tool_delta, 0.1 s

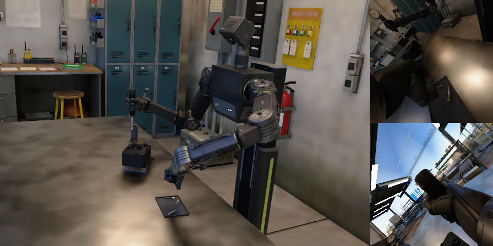R -217 416 1699, 37 -9 -93, -92 -15 -35, 0, tips 30 52 87, 16 29 62, 4 30 63, -7 23 59, -17 23 59. L 7 632 1264, -2 100 8, 33 8 -94, 1, tips 15 -30 90, 16 -49 92, 5 -37 62, -8 -34 55, -18 -33 50. Base. Camera 699, 2 28 96, 100 -6 0

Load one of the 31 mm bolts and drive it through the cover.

R501500500500499500500t499510494i501510481m500506478r499511482l498511479 L492484513501501523500t500500500i499500500m500500500r500500500l500500500 B500500500
